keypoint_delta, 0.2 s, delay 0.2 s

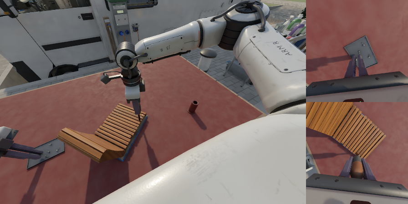R -76 403 298, 0 100 0, -13 0 99, 33. L -528 514 118, 21 98 4, -19 0 98, 10. Base. Head -25 50. Camera 549, 0 77 64, 100 0 0

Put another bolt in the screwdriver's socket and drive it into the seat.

R501505500496501533504501467 L500500500499501505501501496 B500500500
